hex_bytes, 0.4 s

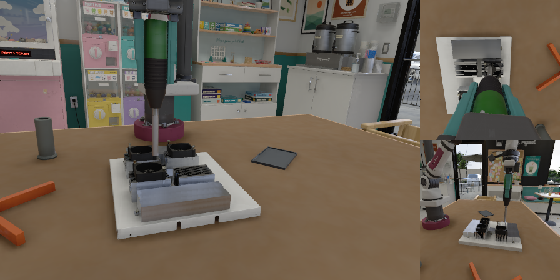R -89 50 498, -1 100 0, -97 0 -25, 37. Camera 298, 2 30 95, 100 -5 0

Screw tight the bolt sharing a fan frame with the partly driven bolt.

81B7DA87880180A802A8B
